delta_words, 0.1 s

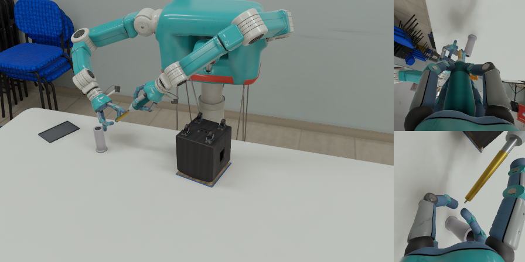R -336 824 1323, 57 71 -42, -60 1 -80, 11, tips 0 -12 111, 96 0 109, 0 12 111, -94 0 110. L -226 713 1285, -71 66 24, 48 70 -53, 26, tips 0 20 122, 20 0 122, 0 -20 122, -21 0 122. Base. Camera 1693, -1 55 84, 100 1 0

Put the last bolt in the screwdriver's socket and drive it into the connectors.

R right 0 open 1t500500500i499500501m500500500r497500497 L up 1 close 15t500470480i459503463m502540467r540503466 B500500500
